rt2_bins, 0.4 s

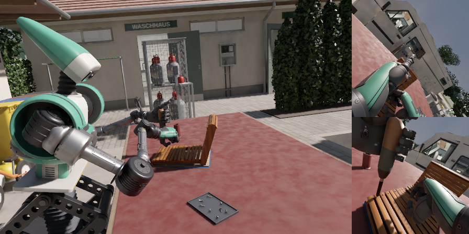R 465 212 78, 25 37 -89, 89 28 36, 0, tips 18 36 106, 18 58 108, 6 43 74, -10 40 66, -21 39 59. L 445 246 228, 25 -96 8, -97 -26 -3, 0, tips 67 -95 79, 22 -49 82, 5 -46 81, -11 -41 78, -29 -48 78. Base. Camera 361 -936 481, 11 97 -22, 99 -14 -9

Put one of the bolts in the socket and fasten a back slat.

0 128 128 128 128 128 128 255 128 128 128 128 128 128 128 128 128 128 128 128 128 128 128 128 128 127 128 128 128 254 128 128 128 128 128 128 128 129 127 128 128 128 128 128 128 128 128 128
